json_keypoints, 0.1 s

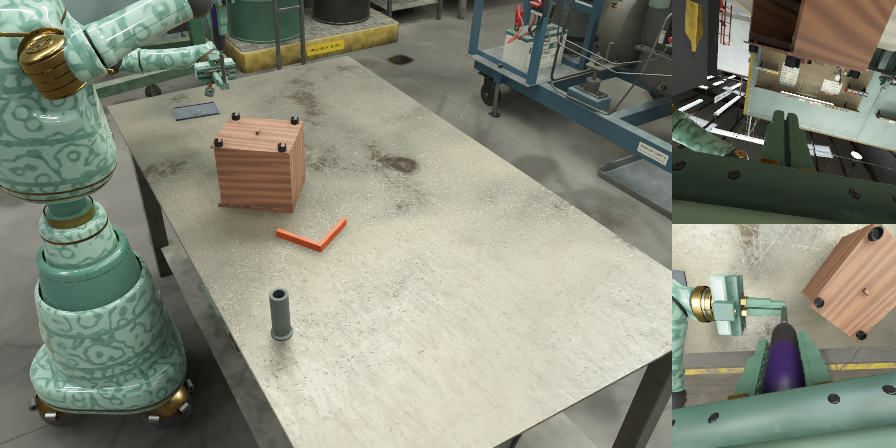R 481 38 1169, -1 0 -100, 20 -98 0, 30. L 480 48 1007, -9 -100 -4, 100 -9 0, 3. Base. Camera 7 -1523 1711, 37 71 -59, 88 -47 -1
{"right": {"points": [482.3, 38.2, 1288.5, 476.4, 62.8, 1168.6, 486.2, 13.5, 1168.5]}, "left": {"points": [490.1, 167.0, 1012.5, 491.1, 46.6, 1007.2, 468.5, 48.6, 1007.1]}, "base": [0.0, 0.0, 0.000]}

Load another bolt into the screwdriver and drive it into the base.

{"right": {"points": [482.3, 37.9, 1287.6, 479.0, 48.0, 1167.6, 482.9, 28.4, 1167.6]}, "left": {"points": [489.7, 167.6, 1013.5, 492.1, 47.1, 1008.6, 466.7, 49.2, 1008.5]}}
